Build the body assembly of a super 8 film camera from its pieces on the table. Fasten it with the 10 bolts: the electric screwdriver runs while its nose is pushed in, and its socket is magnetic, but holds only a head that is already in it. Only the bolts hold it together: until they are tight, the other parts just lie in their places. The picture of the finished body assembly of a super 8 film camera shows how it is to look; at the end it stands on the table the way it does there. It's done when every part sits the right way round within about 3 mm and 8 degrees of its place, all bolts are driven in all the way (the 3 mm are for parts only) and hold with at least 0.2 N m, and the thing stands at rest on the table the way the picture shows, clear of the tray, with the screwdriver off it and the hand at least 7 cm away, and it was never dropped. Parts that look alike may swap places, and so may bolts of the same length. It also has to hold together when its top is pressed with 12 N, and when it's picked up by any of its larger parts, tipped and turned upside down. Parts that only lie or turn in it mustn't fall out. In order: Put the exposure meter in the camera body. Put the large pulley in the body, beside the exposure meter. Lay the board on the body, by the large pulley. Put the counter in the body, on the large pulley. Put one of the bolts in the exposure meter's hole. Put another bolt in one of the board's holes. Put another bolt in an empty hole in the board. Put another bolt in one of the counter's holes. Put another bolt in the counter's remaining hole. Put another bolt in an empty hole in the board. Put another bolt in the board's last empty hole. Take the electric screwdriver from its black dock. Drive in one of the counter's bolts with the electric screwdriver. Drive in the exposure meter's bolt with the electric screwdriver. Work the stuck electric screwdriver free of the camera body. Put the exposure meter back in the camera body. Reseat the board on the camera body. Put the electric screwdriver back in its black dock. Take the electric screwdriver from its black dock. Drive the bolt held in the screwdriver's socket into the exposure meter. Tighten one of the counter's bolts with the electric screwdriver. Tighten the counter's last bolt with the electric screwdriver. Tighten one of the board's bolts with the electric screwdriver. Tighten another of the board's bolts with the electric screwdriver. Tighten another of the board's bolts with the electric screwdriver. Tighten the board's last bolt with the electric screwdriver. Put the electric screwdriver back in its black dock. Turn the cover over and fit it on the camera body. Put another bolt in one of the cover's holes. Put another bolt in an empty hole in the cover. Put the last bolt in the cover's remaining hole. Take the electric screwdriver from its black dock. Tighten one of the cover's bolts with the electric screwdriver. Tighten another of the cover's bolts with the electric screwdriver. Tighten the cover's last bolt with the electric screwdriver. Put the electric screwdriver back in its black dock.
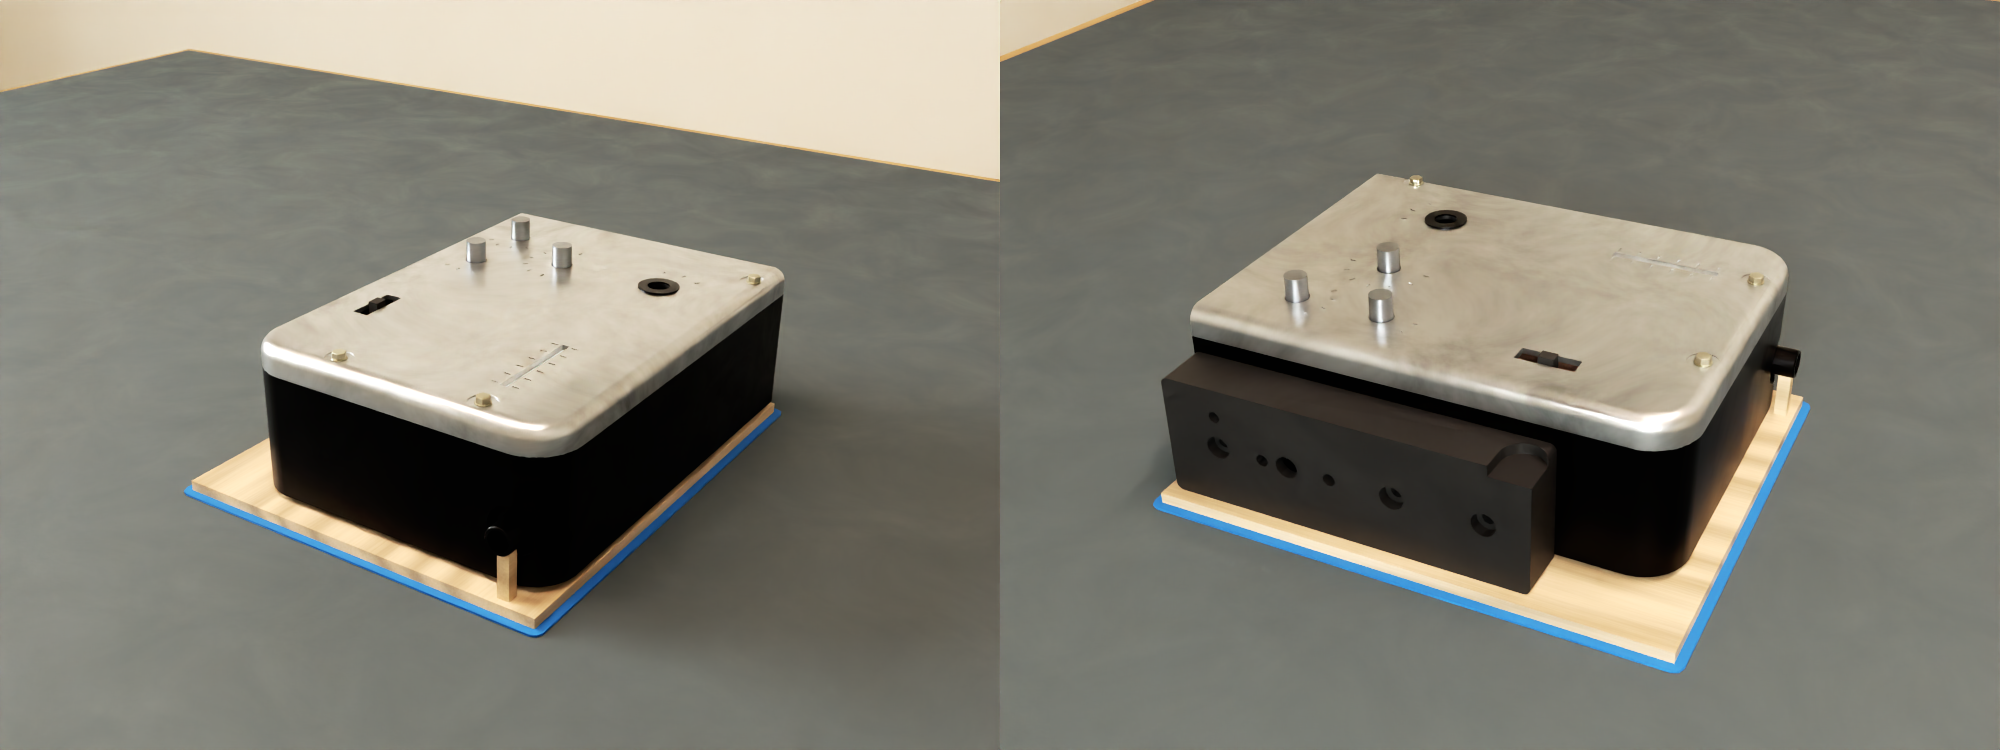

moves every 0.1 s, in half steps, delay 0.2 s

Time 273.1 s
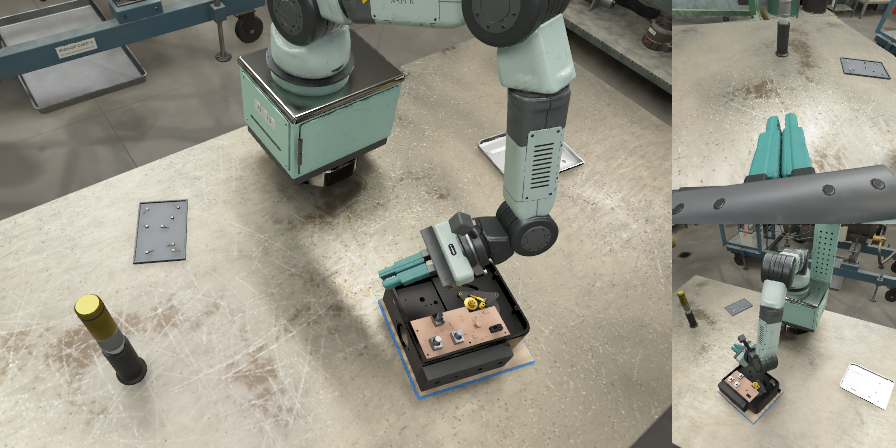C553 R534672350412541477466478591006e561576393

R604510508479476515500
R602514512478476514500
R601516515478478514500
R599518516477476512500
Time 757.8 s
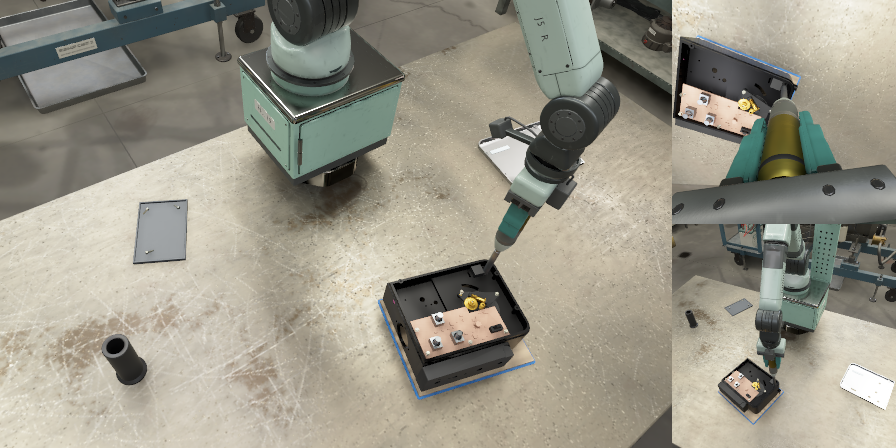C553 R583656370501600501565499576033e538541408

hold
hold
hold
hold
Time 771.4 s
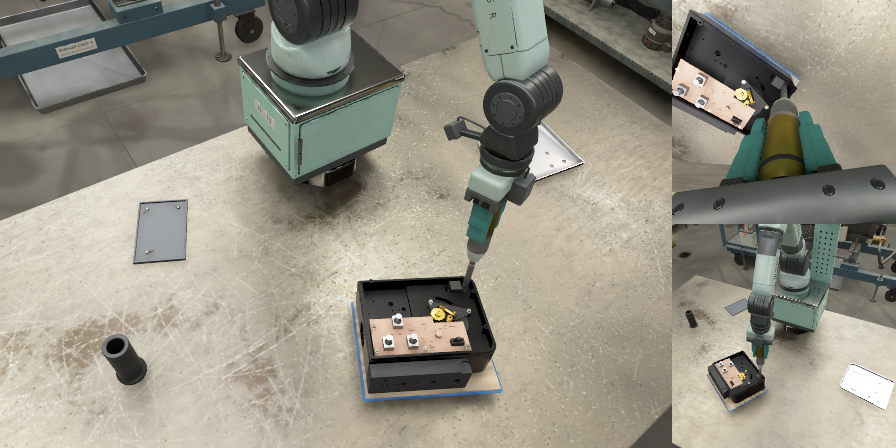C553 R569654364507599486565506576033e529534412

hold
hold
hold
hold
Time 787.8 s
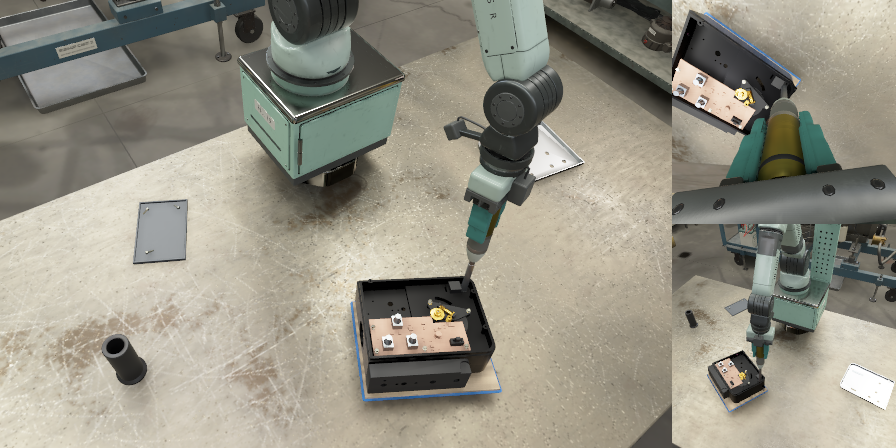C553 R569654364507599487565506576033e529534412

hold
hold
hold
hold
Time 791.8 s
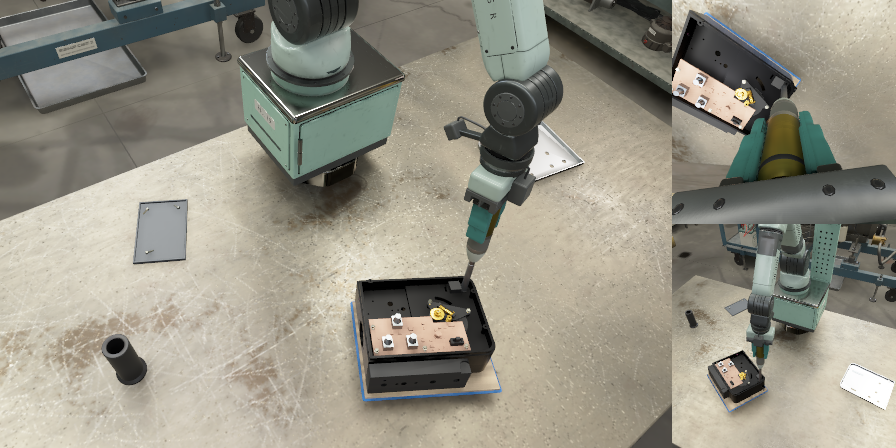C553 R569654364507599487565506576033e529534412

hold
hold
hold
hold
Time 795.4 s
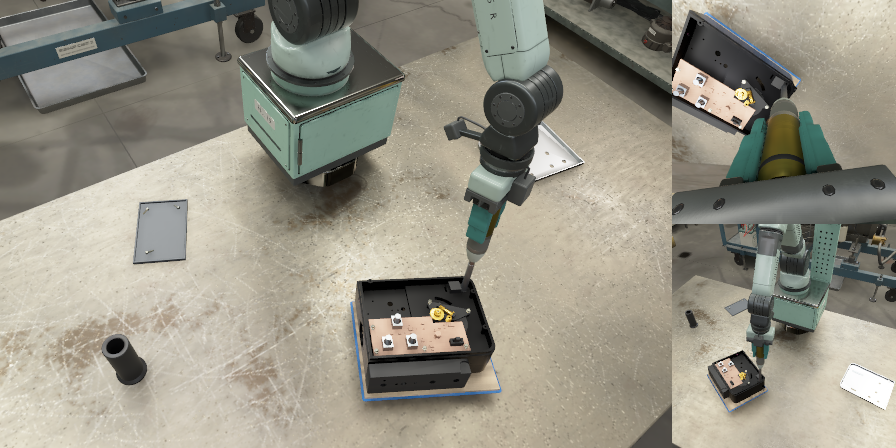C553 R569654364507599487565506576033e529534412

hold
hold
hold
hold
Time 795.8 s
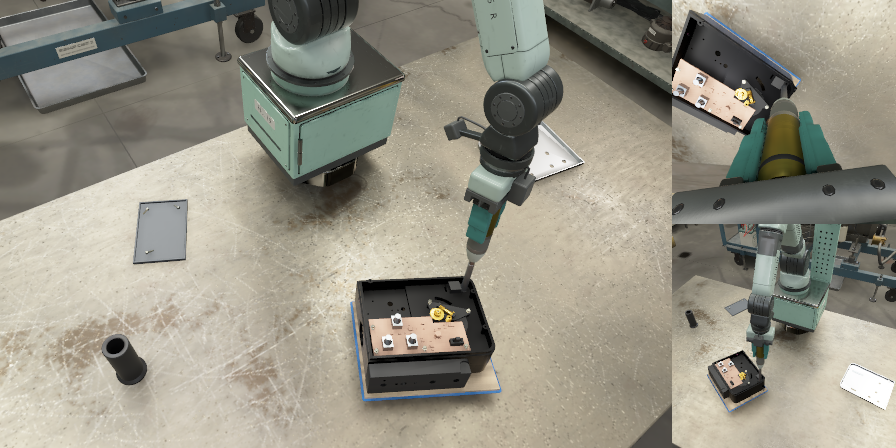C553 R569654364507599487565506576033e529534412

hold
hold
hold
hold
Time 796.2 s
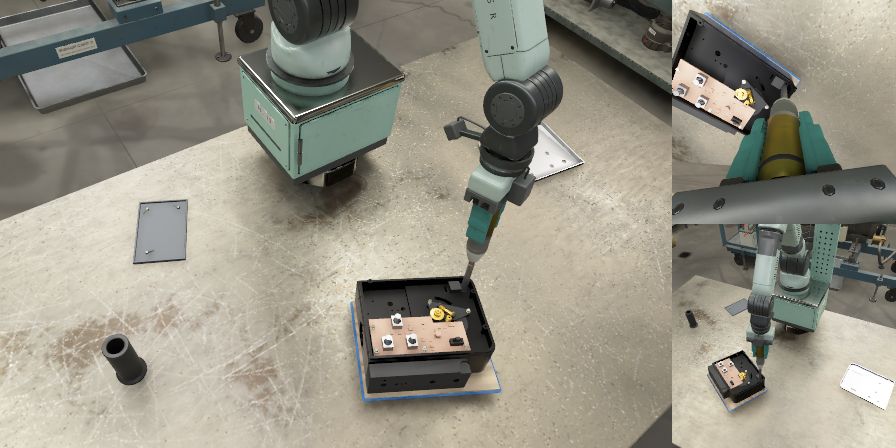C553 R569654364507599487565506576033e529534412

hold
hold
hold
hold
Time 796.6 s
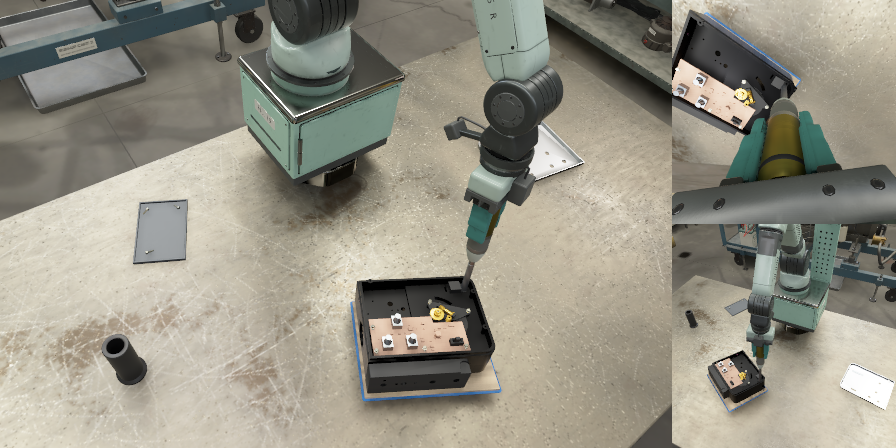C553 R569654364507599487565506576033e529534412

R499492494492502505500
R499492491493502504500
R498492489494500506500
R500492488494500506500
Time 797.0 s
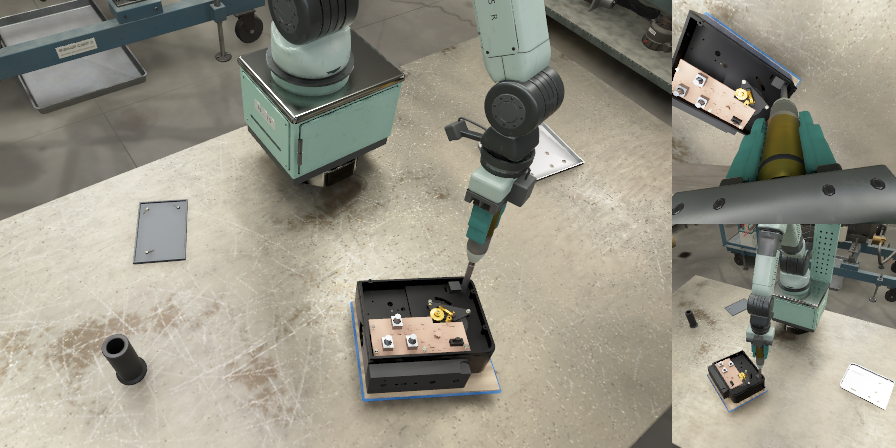C553 R569654364506599487565506576033e529535412

R500492488494502506500
R499492487494502506500
R500492486496500505500
R500494486496500505500
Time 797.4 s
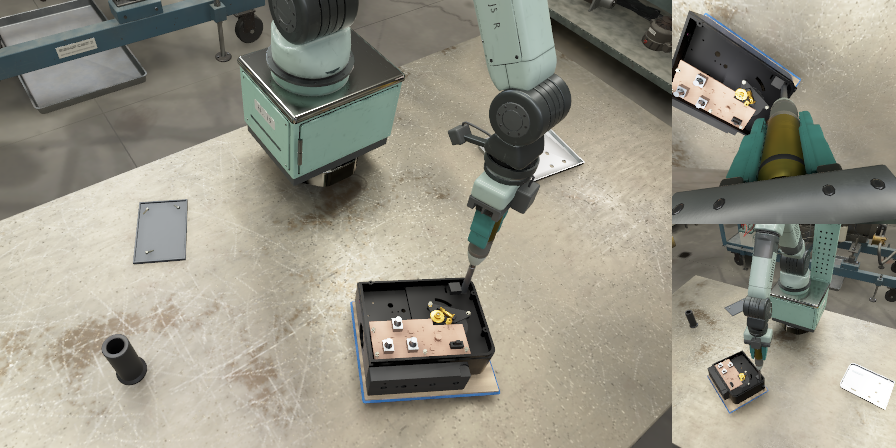C553 R569654362506599491565503576033e530536409

R500492486494500506500
R500492486494500506500
R499494484494500506500
R499494487496500505500
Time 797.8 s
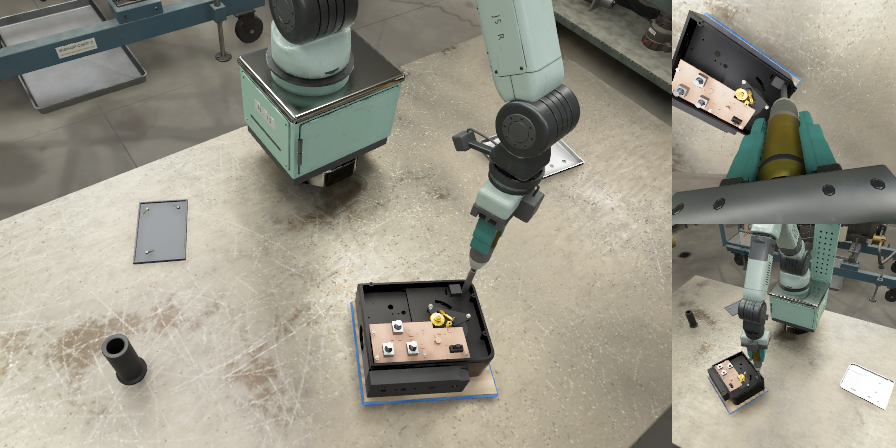C553 R570655359504600495565501576033e530538406

R500492488496502505500
R499494491494502506500
hold
R499492494
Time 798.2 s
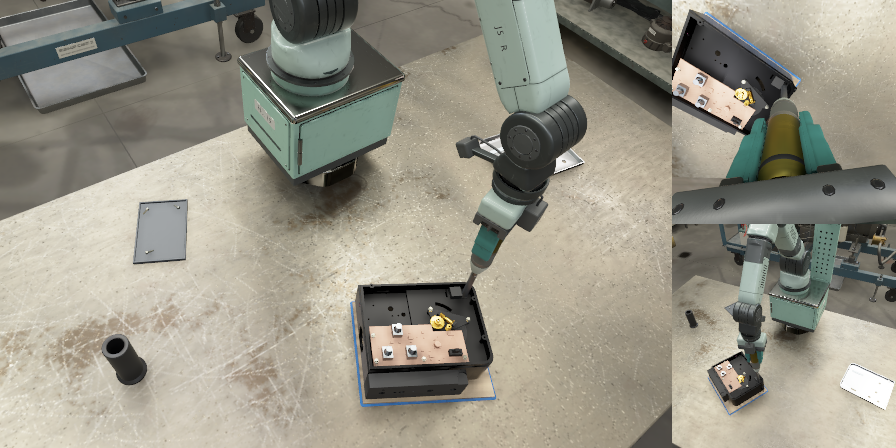C553 R570655357504600499565499576033e530540403

R497492495492500505500
R498492497
hold
R499492498493500504500
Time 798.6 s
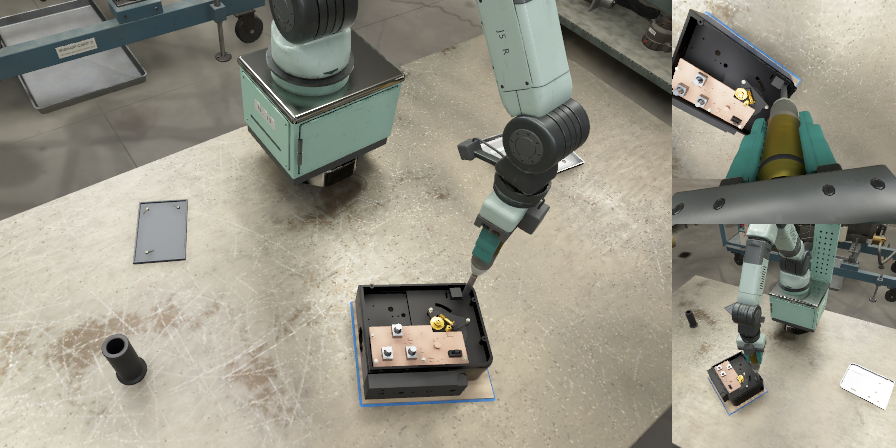C553 R570655357503600499565498576033e531540403

R501494497494500506500
R502494499494500506500
R502496499496500505500
R504496500498500504500
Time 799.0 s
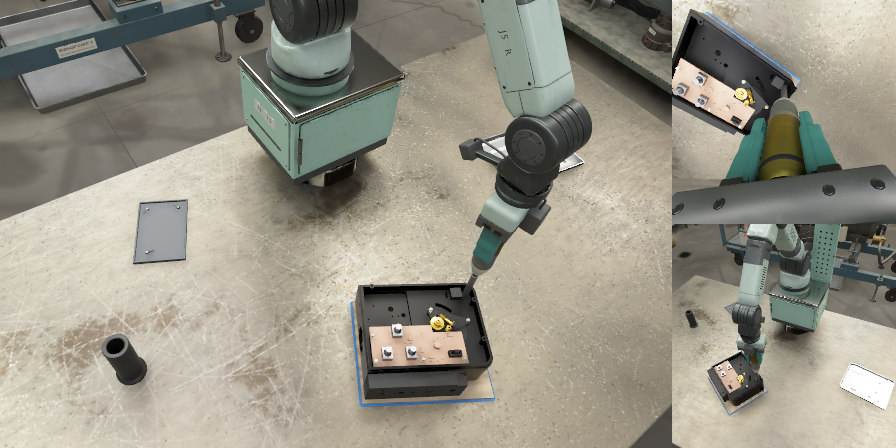C553 R571655357502600499565499576033e531541403

R504496500498500504500
R504498502498500504500
hold
hold
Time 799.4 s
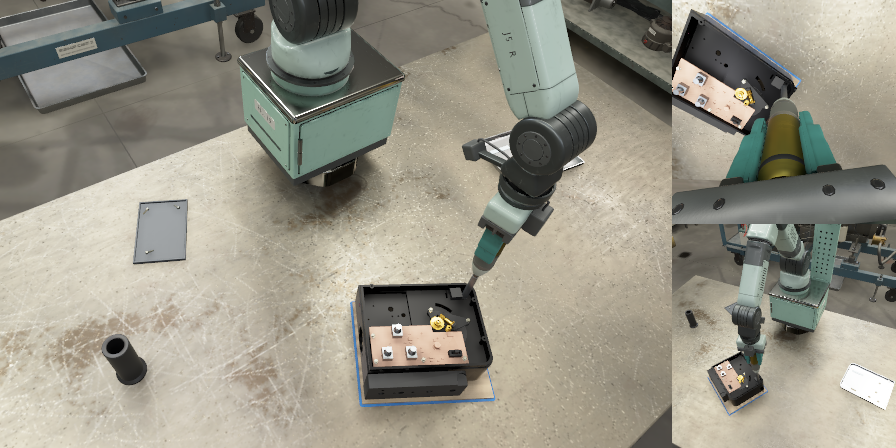C553 R571655357501600500565499576033e532541402

hold
R503498501499500503500
hold
R502498503
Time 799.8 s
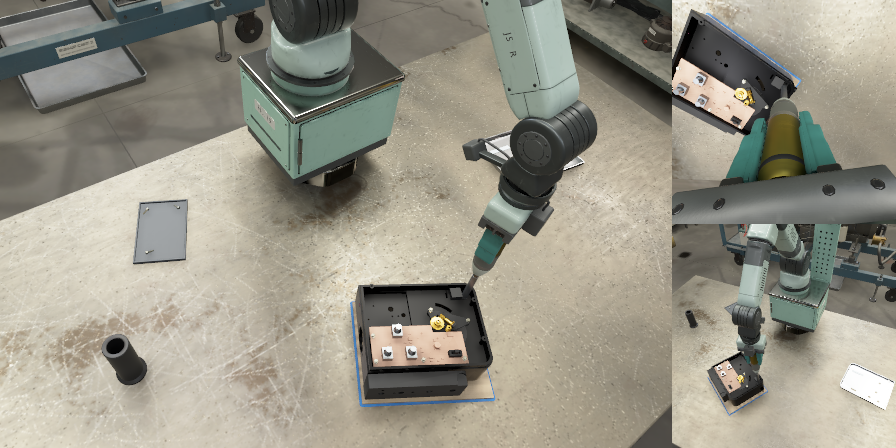C553 R571655356501600500565499576033e532541402

hold
hold
hold
hold
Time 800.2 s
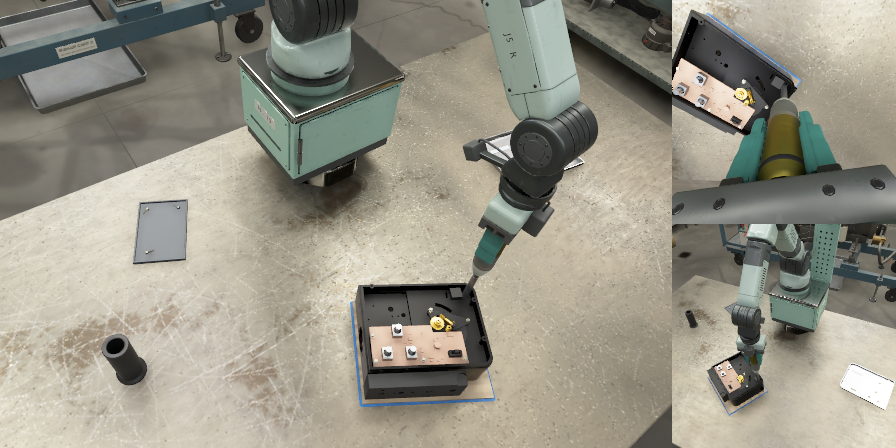C553 R571655356501600500565499576033e532541402

hold
hold
hold
hold
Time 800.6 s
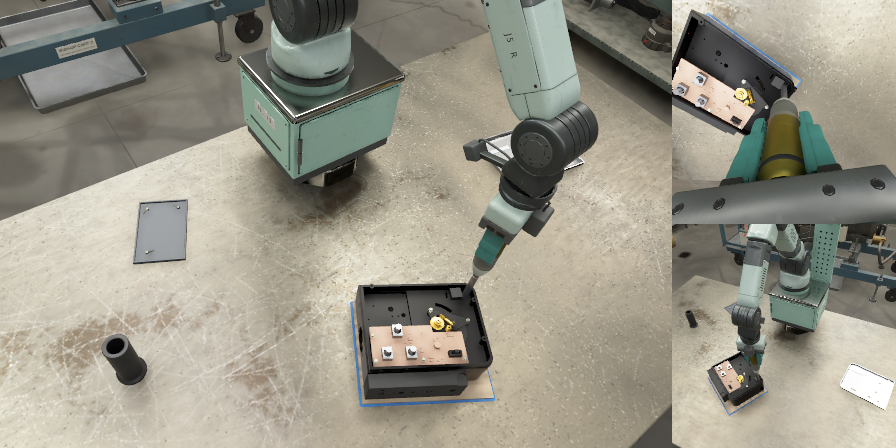C553 R571655356501600500565499576033e532541402

hold
hold
hold
hold
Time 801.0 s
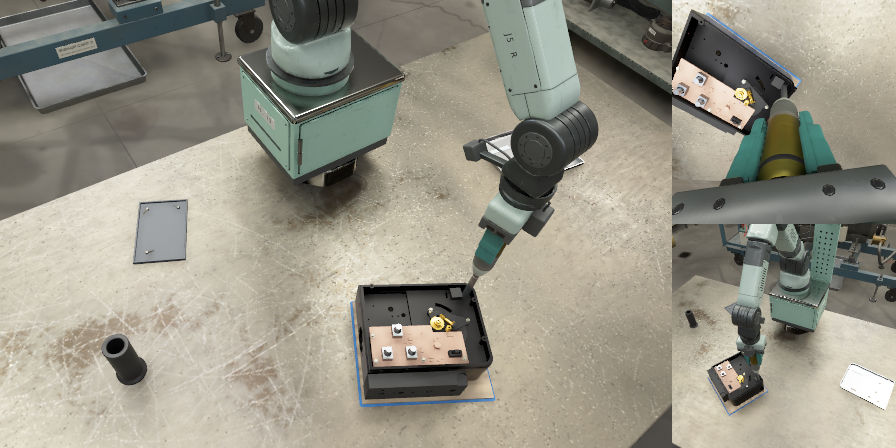C553 R571655356501600500565499576033e532541402

hold
hold
hold
hold
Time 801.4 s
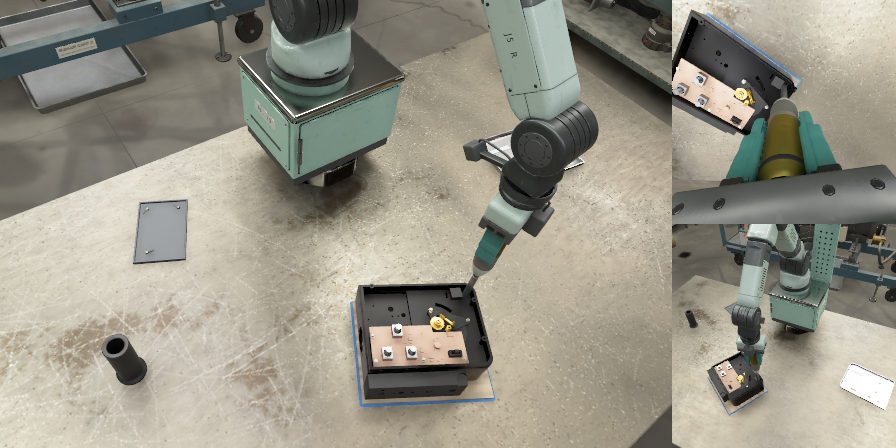C553 R571655356501600500565499576033e532541402

hold
hold
hold
hold
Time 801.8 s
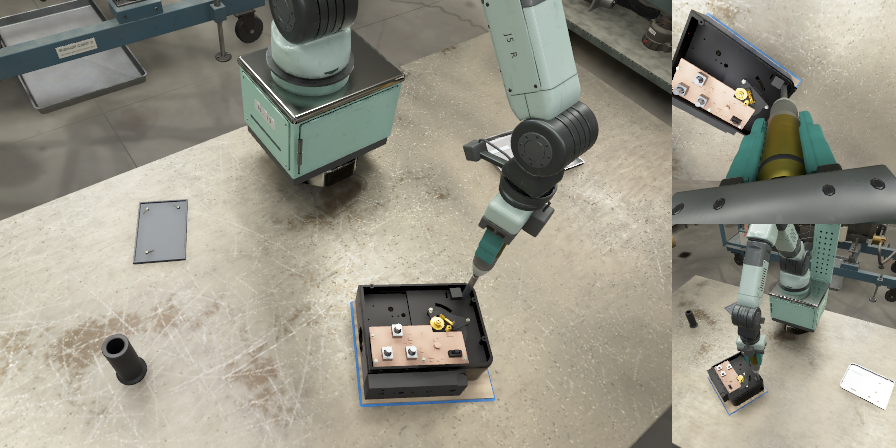C553 R571655356501600500565499576033e532541402

hold
hold
hold
hold
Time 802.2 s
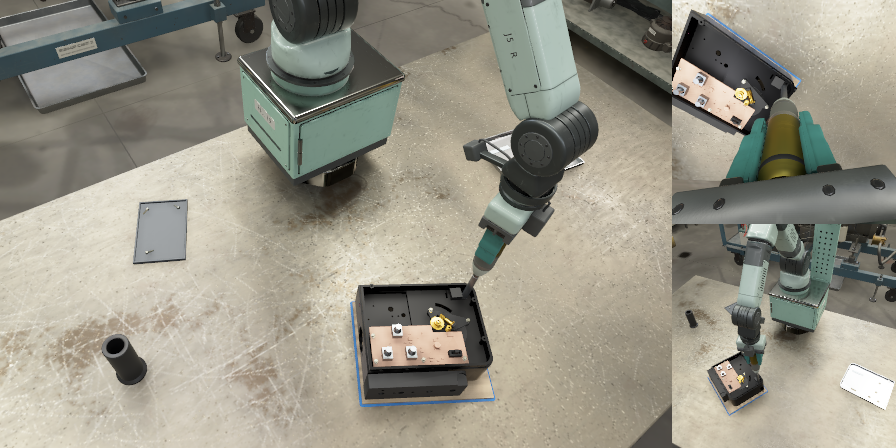C553 R571655356501600500565499576033e532541402

hold
hold
hold
hold
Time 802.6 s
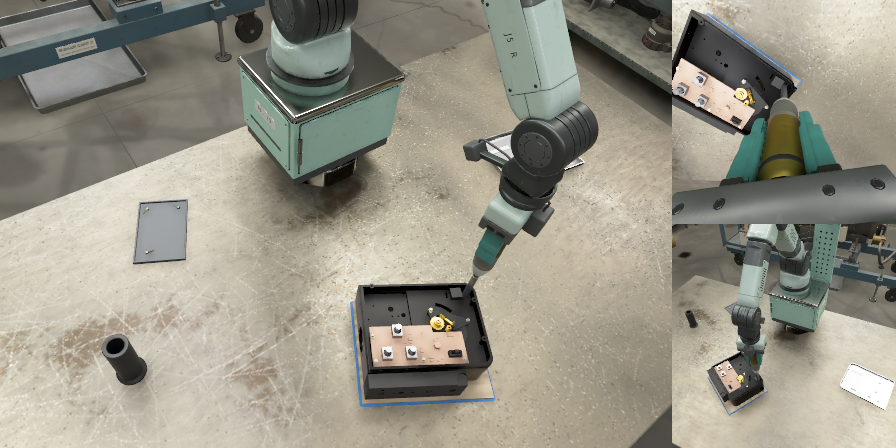C553 R571655356501600500565499576033e532541402

hold
hold
hold
hold
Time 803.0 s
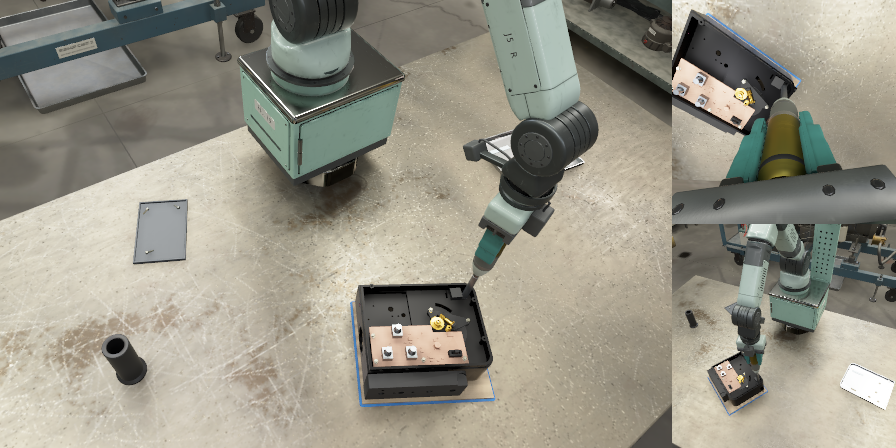C553 R571655356501600500565499576033e532541402

hold
hold
hold
hold
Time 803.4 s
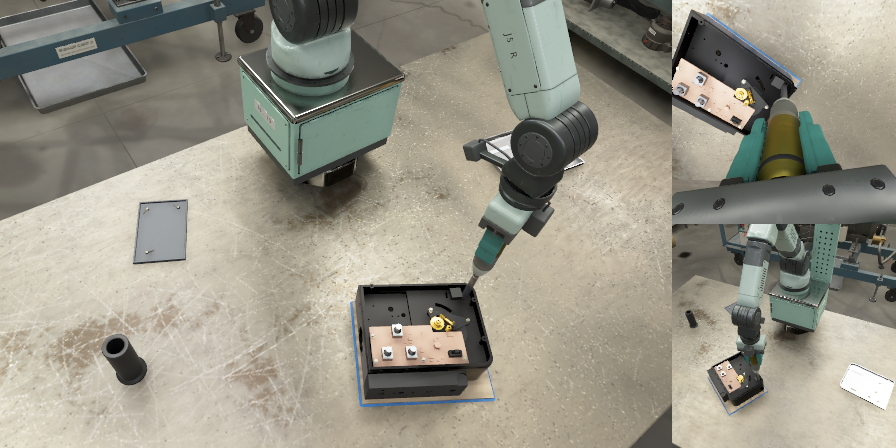C553 R571655356501600500565499576033e532541402

hold
hold
hold
hold
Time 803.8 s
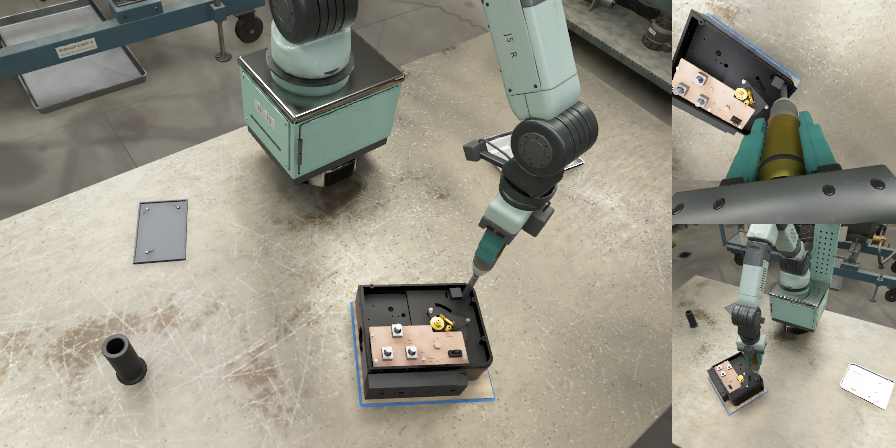C553 R571655356501600500565499576033e532541402

hold
hold
hold
hold
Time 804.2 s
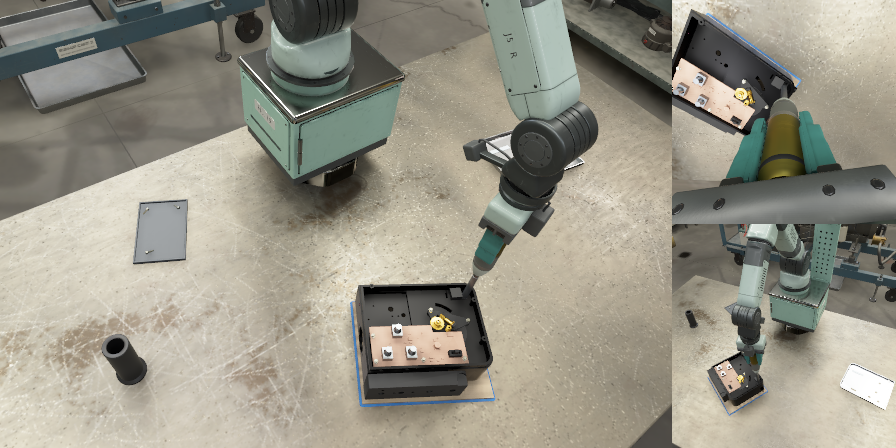C553 R571655356501600500565499576033e532541402

hold
hold
hold
hold
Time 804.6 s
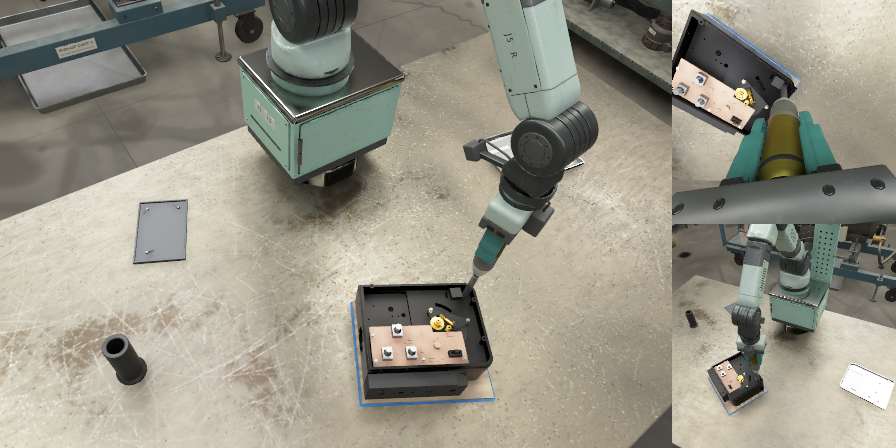C553 R571655356501600500565499576033e532541402

hold
hold
hold
hold
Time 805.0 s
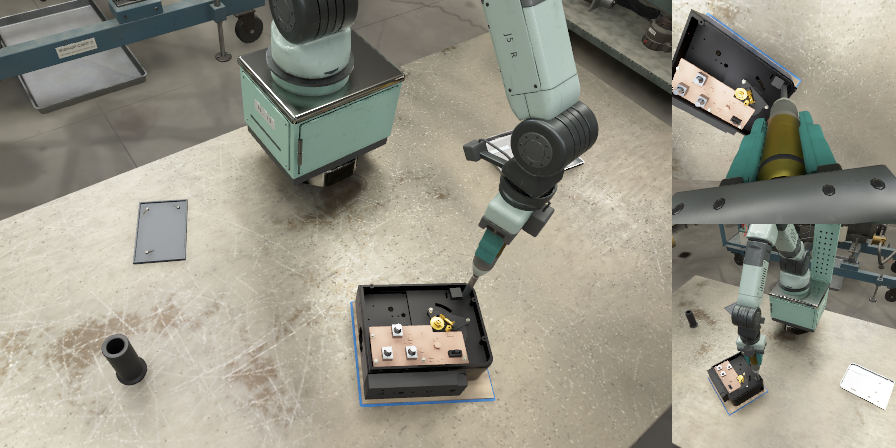C553 R571655356501600500565499576033e532541402

hold
hold
hold
hold
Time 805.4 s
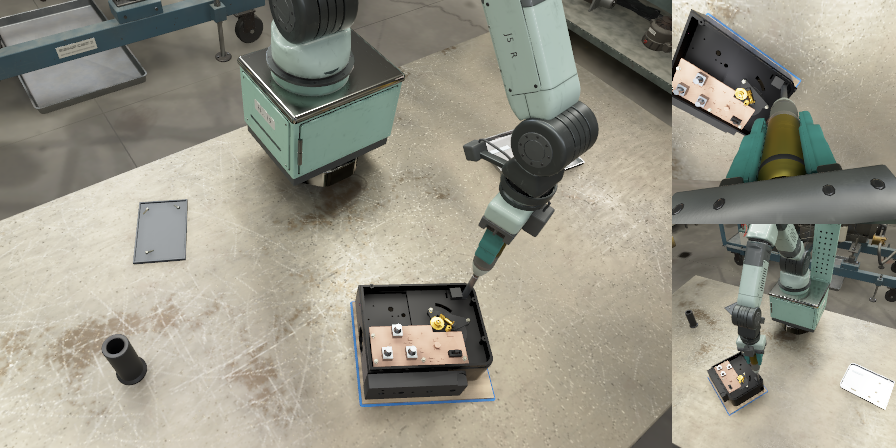C553 R571655356501600500565499576033e532541402

hold
hold
hold
hold
